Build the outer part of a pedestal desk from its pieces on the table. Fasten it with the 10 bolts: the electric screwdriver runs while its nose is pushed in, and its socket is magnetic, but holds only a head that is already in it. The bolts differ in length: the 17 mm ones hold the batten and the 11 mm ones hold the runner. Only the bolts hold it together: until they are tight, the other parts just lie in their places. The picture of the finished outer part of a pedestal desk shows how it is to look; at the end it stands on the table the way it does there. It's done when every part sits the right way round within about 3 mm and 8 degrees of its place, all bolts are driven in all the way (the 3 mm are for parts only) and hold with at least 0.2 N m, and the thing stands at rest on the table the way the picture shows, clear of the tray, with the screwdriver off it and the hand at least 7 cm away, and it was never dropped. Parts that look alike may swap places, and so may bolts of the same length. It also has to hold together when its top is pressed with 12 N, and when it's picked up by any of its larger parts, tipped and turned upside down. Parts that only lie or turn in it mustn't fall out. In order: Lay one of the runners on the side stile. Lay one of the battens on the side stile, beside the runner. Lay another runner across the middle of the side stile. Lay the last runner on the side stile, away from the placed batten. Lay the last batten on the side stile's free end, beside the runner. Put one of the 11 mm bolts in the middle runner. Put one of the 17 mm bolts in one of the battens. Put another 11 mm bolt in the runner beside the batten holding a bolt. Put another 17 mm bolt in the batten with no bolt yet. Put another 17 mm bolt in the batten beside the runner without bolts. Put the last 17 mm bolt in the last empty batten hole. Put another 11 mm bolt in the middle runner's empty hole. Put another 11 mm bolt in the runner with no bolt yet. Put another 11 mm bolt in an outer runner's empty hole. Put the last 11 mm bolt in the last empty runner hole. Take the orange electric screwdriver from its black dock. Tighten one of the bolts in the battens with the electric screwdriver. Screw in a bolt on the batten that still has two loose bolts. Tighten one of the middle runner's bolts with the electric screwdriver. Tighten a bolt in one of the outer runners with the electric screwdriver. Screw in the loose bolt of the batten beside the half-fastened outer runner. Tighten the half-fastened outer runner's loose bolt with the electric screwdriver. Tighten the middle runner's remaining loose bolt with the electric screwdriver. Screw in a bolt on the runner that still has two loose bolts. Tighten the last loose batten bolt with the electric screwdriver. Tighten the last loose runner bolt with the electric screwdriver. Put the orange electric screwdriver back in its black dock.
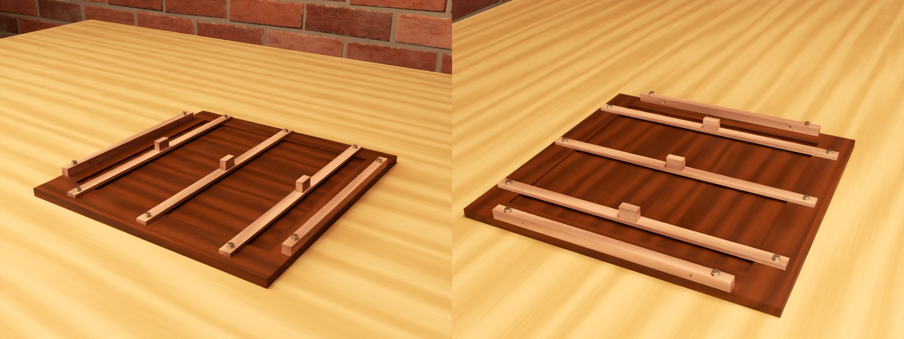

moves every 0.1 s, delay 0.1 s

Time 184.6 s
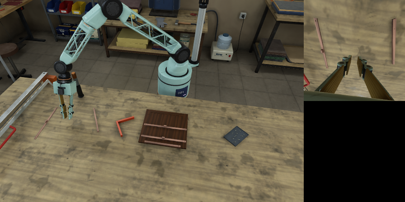C545 R348763480493591459599500484026e434607551

B473465500
B476469500
B480475500
B484480500
B489485500
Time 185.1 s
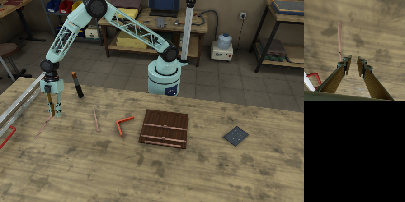C545 R330763484493591459599500484026e417607554

B493490500
hold
hold
hold
hold
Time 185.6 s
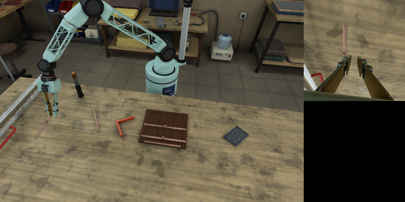C545 R326763484493591459599501484026e412607555

hold
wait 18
R499500500
R495498499501500500500
R489498497503500499500
R479500493506500499500
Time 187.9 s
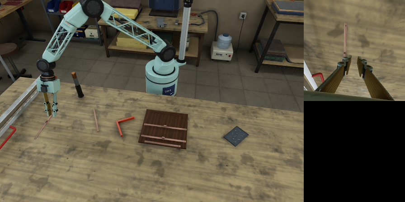C545 R324762484493592461599501484026e411608554

R470505490508500498500
R469513489510500498500
R473521491510501499500
R484524493506501501500
R494522497
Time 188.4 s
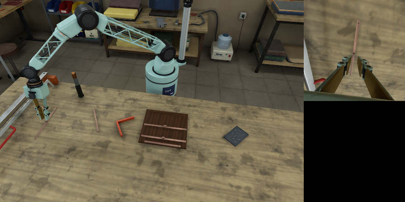C545 R310769479497597476599499484026e402625545

R500515499500500502500
R501510499
hold
R500501500
hold
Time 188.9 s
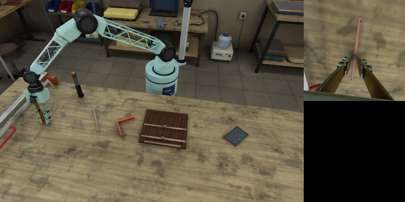C545 R310774479496597476599500484026e401627544

hold
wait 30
R500500500500500500473
hold
hold
hold
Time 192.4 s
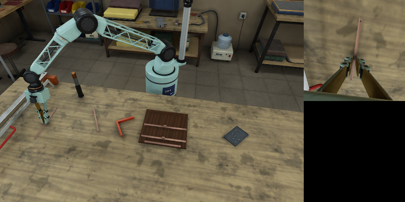C545 R310774479496597476599500484007e401626544

hold
hold
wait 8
R500497500
R500491500
R505483500501501500500
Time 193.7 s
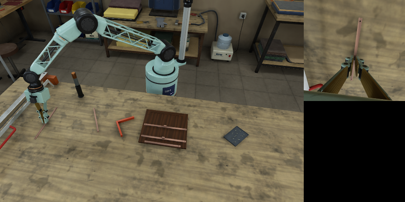C545 R310773479496597476599500484006e402625544

R514476501501503499500
R527475502502507499500
R540478503503511497500
R549483502505514496500
R551488501506516495500
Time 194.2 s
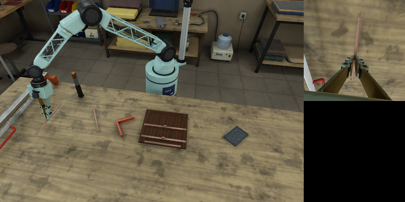C545 R324762480494597478596499471006e415609544

R551490500507517494500
R552492501507517494500
R553494502507517495500
R554495503506518496500
R555496503506517497500
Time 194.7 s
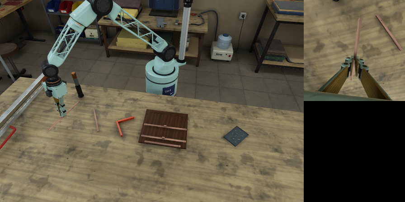C545 R352757481494599489581498441006e432596541

R556496504506516497500
R555497503506516497500
R555497502505515498500
R556498502505515498500
R556499502504514499500
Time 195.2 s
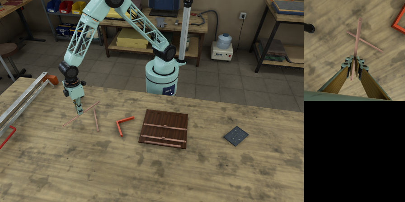C545 R378756482494600497562502422006e446587539

R555500503504514500500
R554498504504513500500
R554499504504513500500
R554500504503512500500
R555501503502511500500
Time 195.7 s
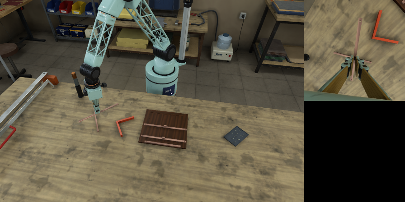C545 R411755484490599505537508408006e467578536

R555499504502511501500
R554500503502511501500
R554501503501510501500
R554502504501510501500
R555501504500509502500
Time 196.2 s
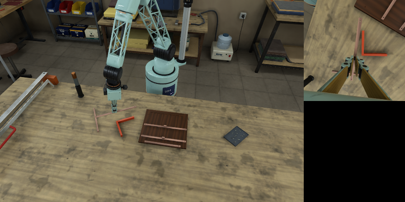C545 R440755486486599509518511402006e485572534

R555501503499509502500
R555501503499508501500
R555501503499508501500
R554501503498508501500
R554502503497507501500
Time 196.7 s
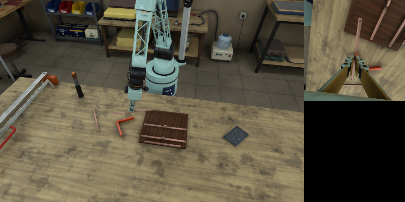C545 R466755487481598509503510401006e500569534

R554503504497507500500
R555505503497507500500
R555507502496507499500
R555509503496506499500
R554510504496506499500
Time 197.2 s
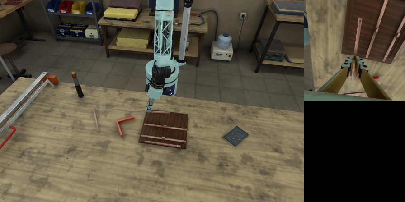C545 R496757489476597505489503401006e519567533

R553513504497504498500
R550515504499502498500
R539519503
R524522502503500498500
R512521501
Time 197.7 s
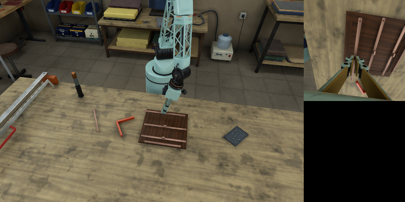C545 R523765491474596502483498401006e539572525

R505516500
R501508499
hold
hold
R500500500
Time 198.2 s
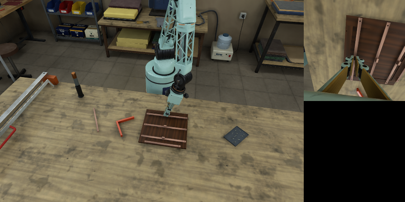C545 R525770491476597504483500401006e539575521

hold
hold
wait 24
R500501500
R500502500501500500500
R499503500
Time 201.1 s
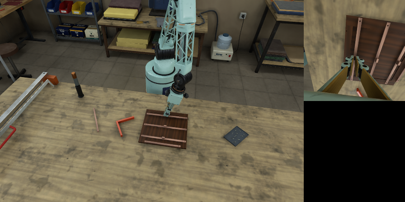C545 R525771491476597504483500401006e539576520

R499504500
R500505500
R500506500
hold
R500503500
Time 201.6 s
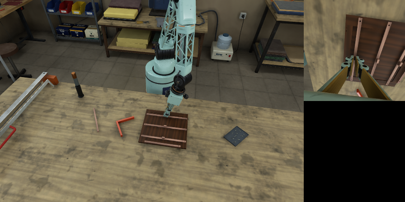C545 R525772491476597505483501401006e540576519

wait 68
R500502500
R500501500
R500500500500500500515
hold
hold
hold
hold
hold
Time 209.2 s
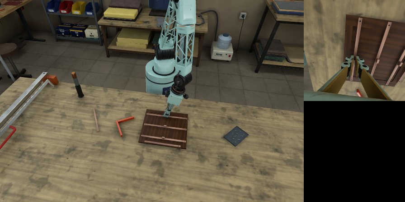C545 R525772491476597505483501401006e540576519

hold
hold
R500498500
R500493500
R499486500500501500504
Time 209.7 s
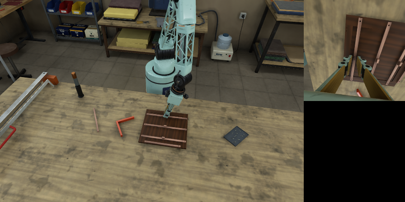C545 R525771491476597505483501401021e539576520

R495477500500502499500
R487474499500503497500
R474477498499506495500
R465482497499508493500
R462487497498509492500
